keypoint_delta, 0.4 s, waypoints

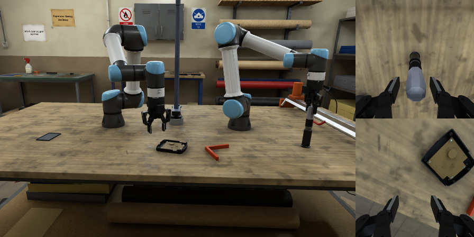R -93 352 1051, 1 100 1, 89 -1 46, 60. L 690 292 1203, 2 100 -1, -4 -1 -100, 57. Camera 1260, 0 28 96, 100 -1 0

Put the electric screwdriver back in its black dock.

R500500500500500500500500500 L499445499500500496501500505
